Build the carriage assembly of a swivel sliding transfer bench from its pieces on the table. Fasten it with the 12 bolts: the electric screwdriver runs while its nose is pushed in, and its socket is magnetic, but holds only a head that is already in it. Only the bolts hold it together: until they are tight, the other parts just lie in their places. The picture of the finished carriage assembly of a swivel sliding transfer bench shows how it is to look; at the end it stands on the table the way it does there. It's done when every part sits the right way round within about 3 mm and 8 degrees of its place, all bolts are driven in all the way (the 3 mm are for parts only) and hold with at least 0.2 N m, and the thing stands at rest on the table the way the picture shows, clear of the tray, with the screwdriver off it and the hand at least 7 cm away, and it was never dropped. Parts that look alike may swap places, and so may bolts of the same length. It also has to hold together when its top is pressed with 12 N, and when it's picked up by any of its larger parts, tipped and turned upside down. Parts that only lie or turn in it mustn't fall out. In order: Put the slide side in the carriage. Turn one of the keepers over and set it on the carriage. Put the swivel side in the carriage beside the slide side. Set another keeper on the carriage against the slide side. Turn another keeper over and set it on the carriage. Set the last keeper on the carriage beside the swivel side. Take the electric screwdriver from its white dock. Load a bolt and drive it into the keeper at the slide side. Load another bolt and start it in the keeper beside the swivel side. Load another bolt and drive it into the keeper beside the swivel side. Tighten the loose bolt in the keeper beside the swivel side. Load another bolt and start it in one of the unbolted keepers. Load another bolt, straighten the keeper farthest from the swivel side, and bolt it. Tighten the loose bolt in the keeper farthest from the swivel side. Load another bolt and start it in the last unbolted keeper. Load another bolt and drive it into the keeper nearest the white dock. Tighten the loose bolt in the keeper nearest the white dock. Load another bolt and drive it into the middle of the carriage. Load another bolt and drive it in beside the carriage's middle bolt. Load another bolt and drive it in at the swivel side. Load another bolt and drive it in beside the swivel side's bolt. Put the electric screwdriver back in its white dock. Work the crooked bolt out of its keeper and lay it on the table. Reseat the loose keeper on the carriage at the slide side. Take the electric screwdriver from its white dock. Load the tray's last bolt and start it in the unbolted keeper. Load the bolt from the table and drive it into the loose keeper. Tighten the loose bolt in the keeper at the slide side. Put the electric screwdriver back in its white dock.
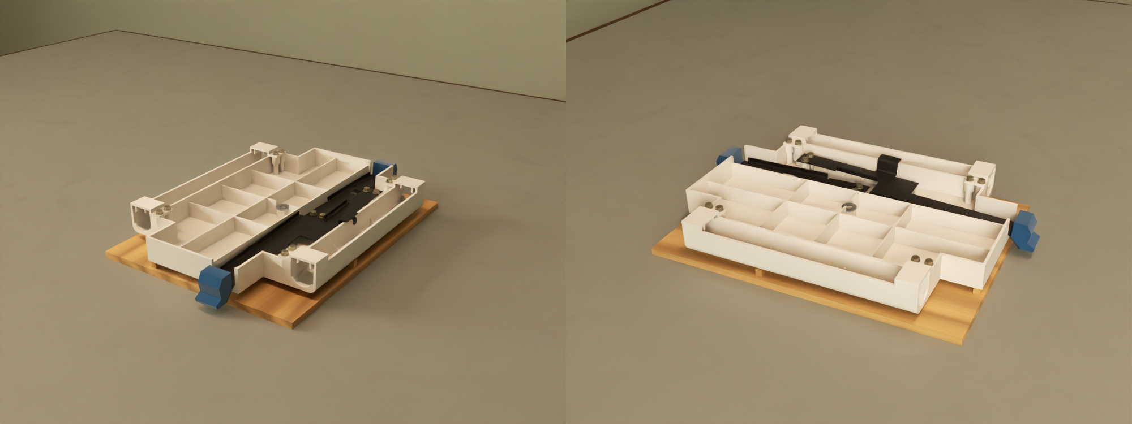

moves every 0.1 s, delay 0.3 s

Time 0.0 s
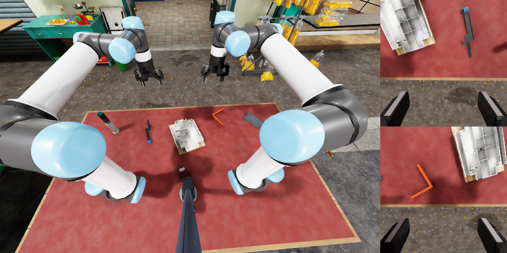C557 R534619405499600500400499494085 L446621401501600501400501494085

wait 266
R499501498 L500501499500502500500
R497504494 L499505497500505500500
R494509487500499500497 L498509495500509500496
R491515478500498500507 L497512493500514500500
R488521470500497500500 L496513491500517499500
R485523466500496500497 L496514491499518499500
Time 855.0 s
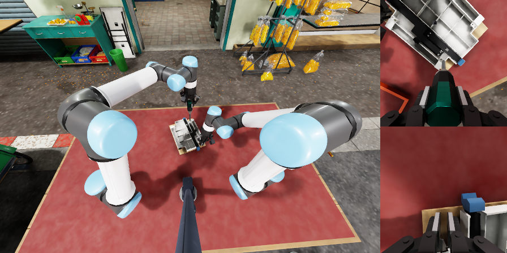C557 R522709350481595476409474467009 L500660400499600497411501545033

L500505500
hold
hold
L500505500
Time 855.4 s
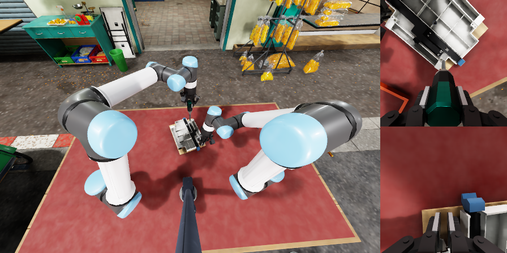C557 R522709350481595476409474467009 L500660400499600497411501545033

hold
hold
hold
L500505500
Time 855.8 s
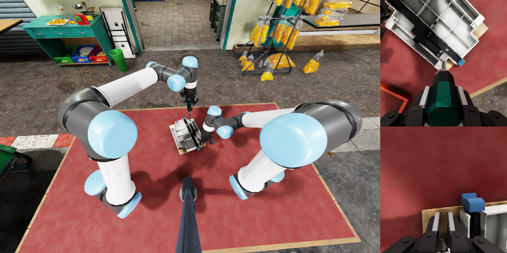C557 R522709350481595476409474467009 L500661400499600497411501545033

hold
hold
L500505499
hold
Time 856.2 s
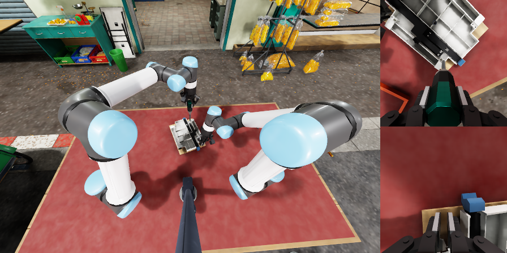C557 R522709350481595476409474467009 L500661400499600497411501545033

L500505500
hold
hold
hold
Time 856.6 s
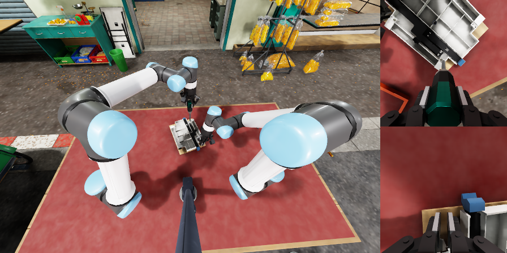C557 R522709350481595476409474467009 L500661400499600497411501545033

hold
L500505500
hold
hold
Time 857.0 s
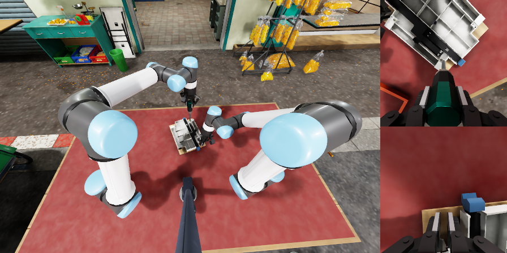C557 R522709350481595476409474467009 L500661400499600497411501545033

hold
hold
L500505500
hold
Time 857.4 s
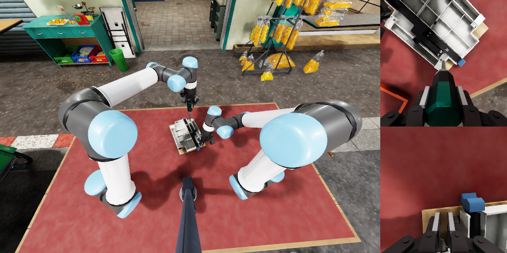C557 R522709350481595476409474467009 L500661400499600497411501545033

hold
hold
hold
hold
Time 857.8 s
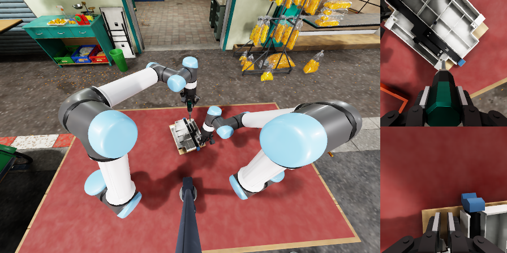C557 R522709350481595476409474467009 L500661400499600497411501545033

hold
L500502499
L500497499
L500493499
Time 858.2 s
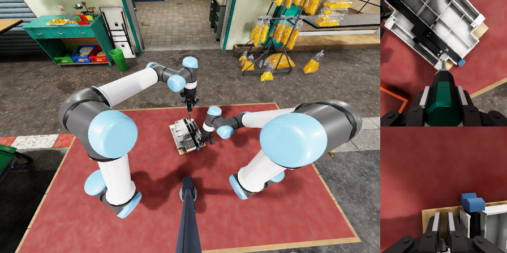C557 R522709350481595476409474467009 L500661400499600497411501545033

L500492499
L501491497
L503494493
L503498493
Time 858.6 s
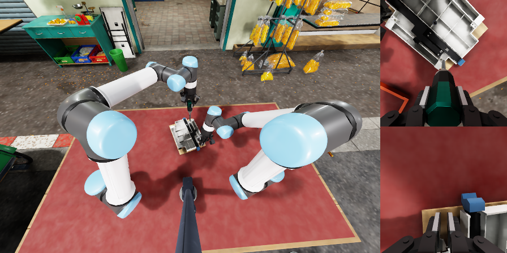C557 R522709350481595476409474467009 L500659399499600497411501545033

L501499496
hold
hold
hold
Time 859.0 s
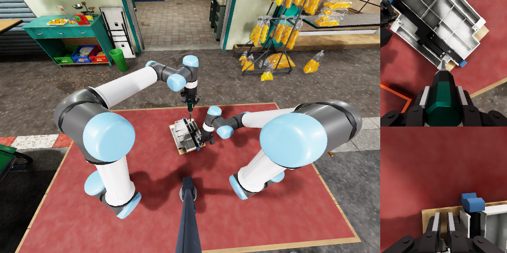C557 R522709350481595476409474467009 L501658397500600497411501545033

hold
hold
hold
hold
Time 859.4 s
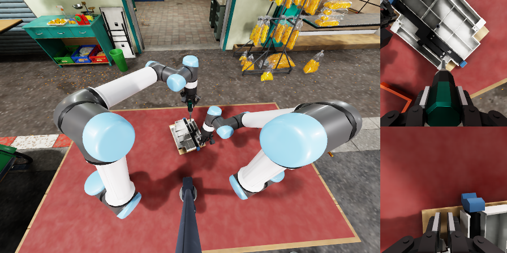C557 R522709350481595476409474467009 L501658397500600497411501545033

hold
hold
hold
hold
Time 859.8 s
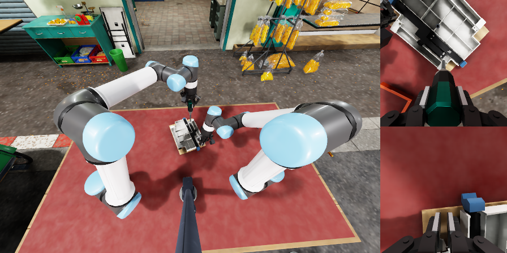C557 R522709350481595476409474467009 L501658397500600497411501545033

hold
hold
hold
hold
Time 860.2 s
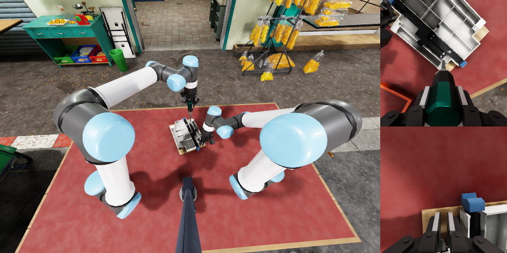C557 R522709350481595476409474467009 L501658397500600497411501545033

hold
hold
hold
hold
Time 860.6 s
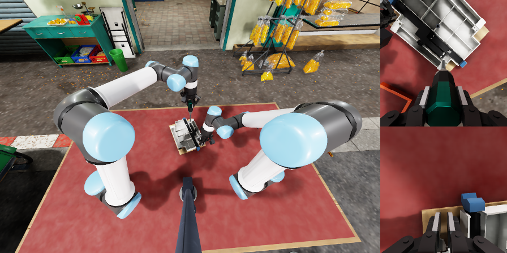C557 R522709350481595476409474467009 L501658397500600497411501545033

hold
hold
hold
hold
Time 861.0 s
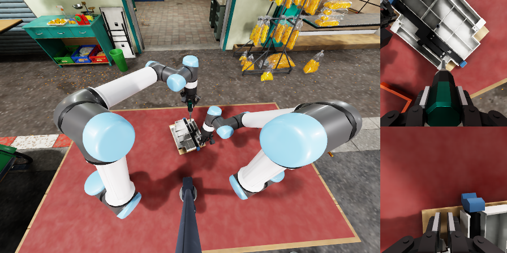C557 R522709350481595476409474467009 L501658397500600497411501545033

hold
hold
hold
hold
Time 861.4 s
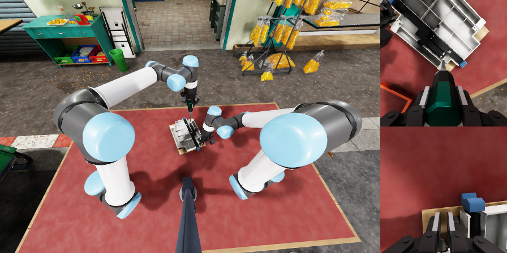C557 R522709350481595476409474467009 L501658397500600497411501545033

hold
hold
hold
hold
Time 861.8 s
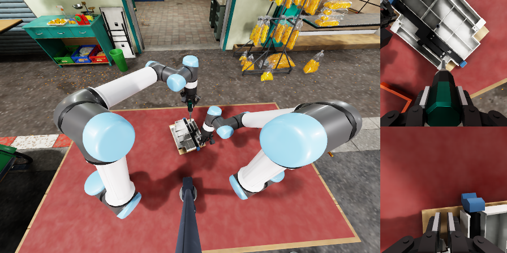C557 R522709350481595476409474467009 L501658397500600497411501545033

hold
hold
hold
hold
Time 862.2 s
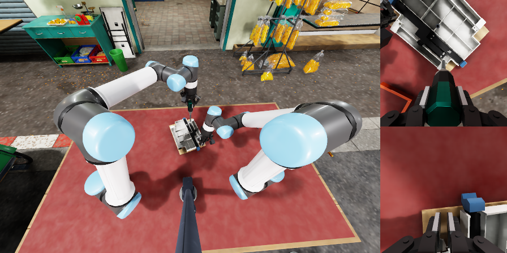C557 R522709350481595476409474467009 L501658397500600497411501545033

hold
hold
hold
hold
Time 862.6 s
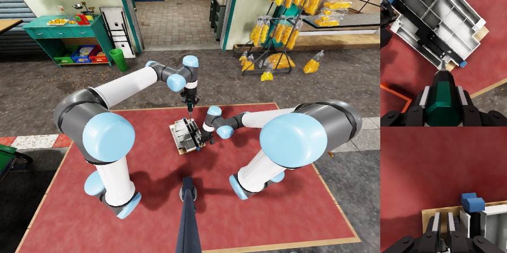C557 R522709350481595476409474467009 L501658397500600497411501545033

L500501501
L500503501
L500504501
L500503501
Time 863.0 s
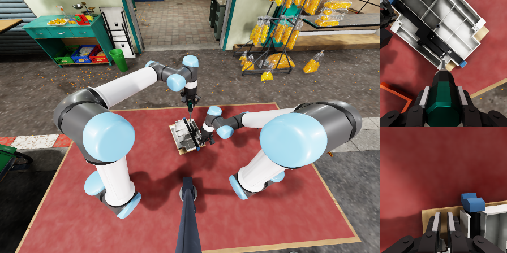C557 R522709350481595476409474467009 L501658397500600497411501545033

L500504500
hold
L500504500
L500504500
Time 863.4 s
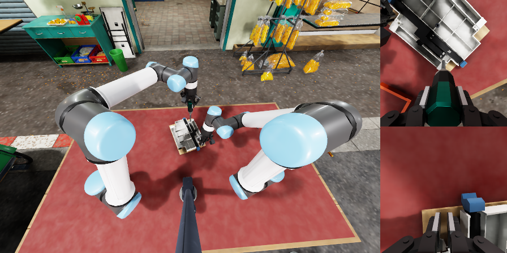C557 R522709350481595476409474467009 L501659397500600497411501545033

L500504500
L500504500
L500504500
hold
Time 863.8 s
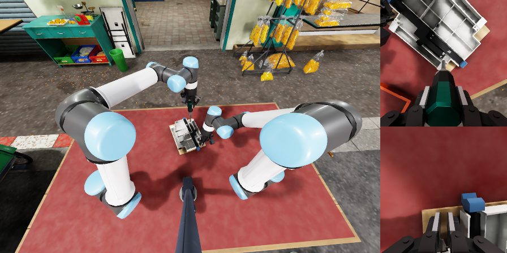C557 R522709350481595476409474467009 L501660397500600497411501545033

L500504500
L500505500
hold
hold
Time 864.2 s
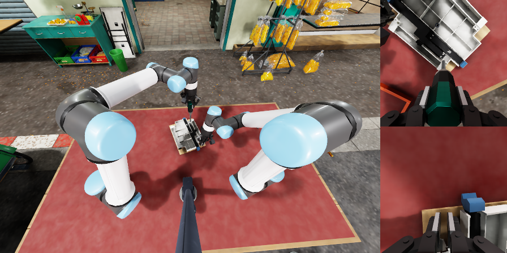C557 R522709350481595476409474467009 L501660397499600497411501545033

hold
L500505499
hold
hold
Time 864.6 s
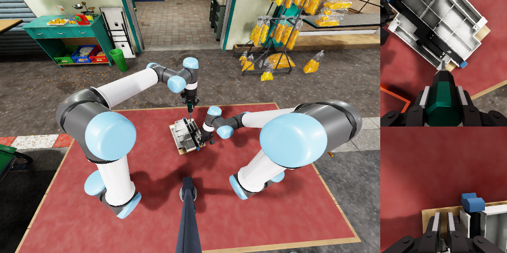C557 R522709350481595476409474467009 L501661397499600497411501545033

hold
L500505500
hold
L500505500
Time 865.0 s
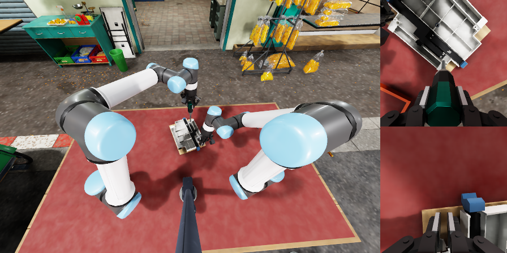C557 R522709350481595476409474467009 L501661397499600497411501545033

hold
hold
hold
hold
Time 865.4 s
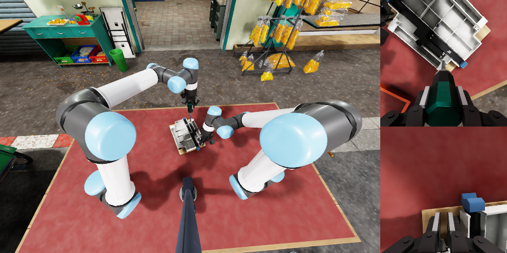C557 R522709350481595476409474467009 L501661397499600497411501545033

hold
hold
hold
hold
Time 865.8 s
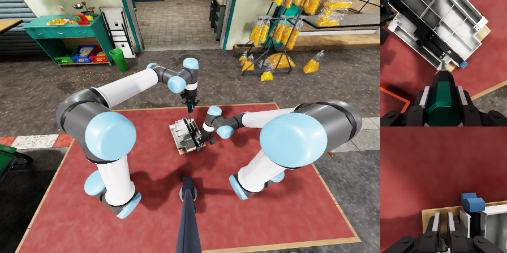C557 R522709350481595476409474467009 L501661397499600497411501545033

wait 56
L500500500
L500493500
L500483499
L500473499
R500504499 L500476500
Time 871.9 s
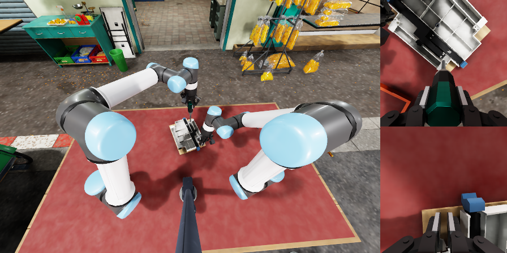C557 R522709350481595476409474467009 L501660397499600497411501545033

R500502499
R500496499
R499490499 L500499500
R499478501
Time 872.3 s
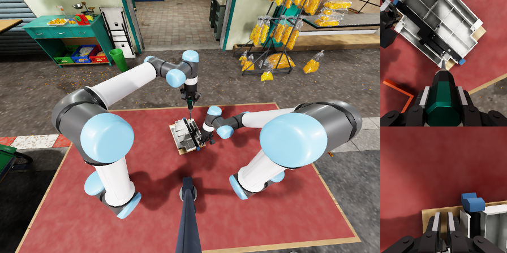C557 R522709350481595476409474467009 L501652397500600497411501545033

R500466502
R507462504501497501500
R516464507502493501500
R525475512502488502500
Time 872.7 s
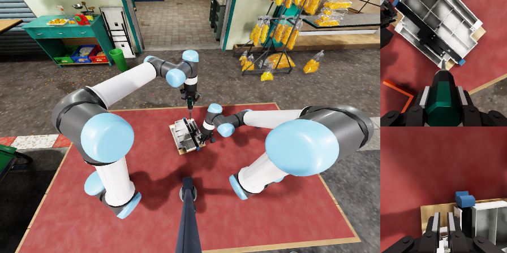C557 R522700350481595476410474467009 L501652397500600497411501545033

R532488517503484502500
R535498519503483502500
R535502520504482502500
R537503521504482502500 L508491497
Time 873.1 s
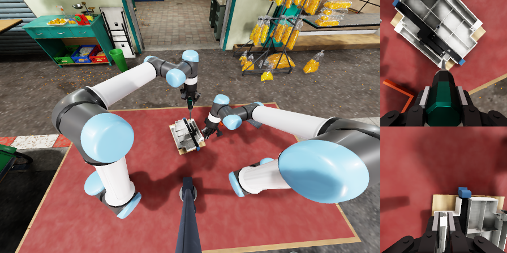C557 R534689356482596478419472448009 L501652397500600497411501545033

R537503522504482502500 L518480493
R537503522504482502500 L531478489
R539504521505482502500 L543484487
R538504520505483503500 L549489485
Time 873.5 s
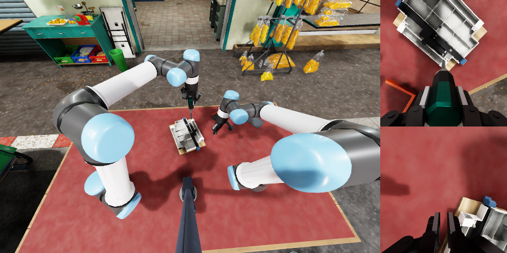C557 R547690364483596479434473430009 L504648395500600497411501545033

R536504520504483502500 L549490483
R537504520504482502500 L548490482
R536503519504482502500 L543490484
R536502519504482501500 L534491488
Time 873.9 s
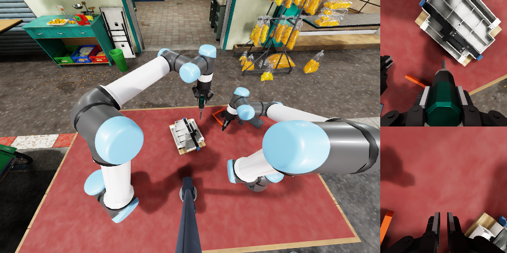C557 R564692373484597481457475413009 L525642388499600497411501545033

R536502520504483501500 L521494493
R536503520504483502500 L510497497
R536504520504482502500 L503498499
R535504520504482501500
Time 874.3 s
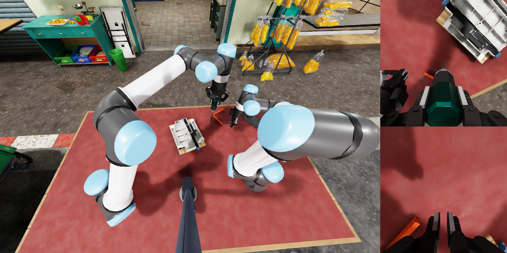C557 R580693381485597483482480404009 L539639383499600497411501545033

R535504520504483501500 L500499500
R535504520504483502500
R536503521504482501500
R537503520504482501500
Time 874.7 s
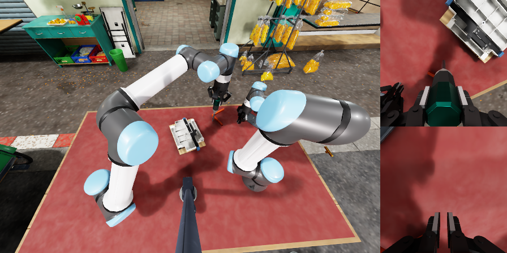C557 R596695390486598485509486401009 L540639383500600497411501545033

R537503520504483501500
R535503520504483501500
R535503520504482501500
R535503520504482501500
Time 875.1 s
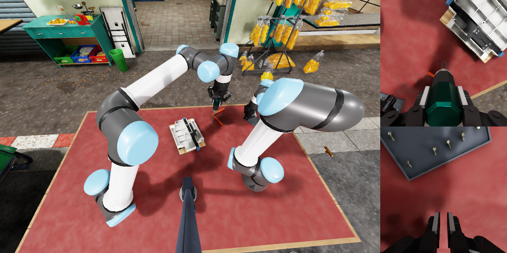C557 R612696399487598487536492407009 L540639383500600497411501545033

R536504519503483502500
R529512515503487501500
R518522510502492500500
R508523505501496500500
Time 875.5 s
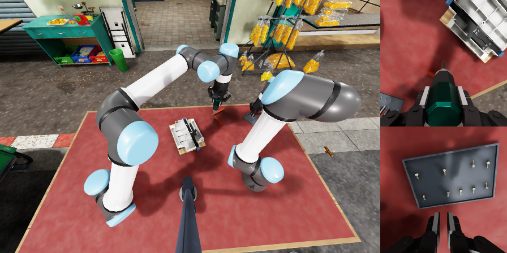C557 R629698408488599489561499421009 L540639383500600497411501545033

R502519501
R499511500
hold
hold
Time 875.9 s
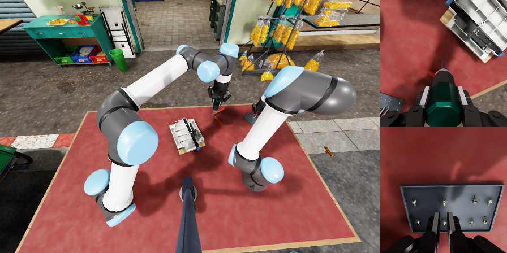C557 R633706410488599490566500425009 L540639383500600497411501545033

R500500500
hold
hold
hold
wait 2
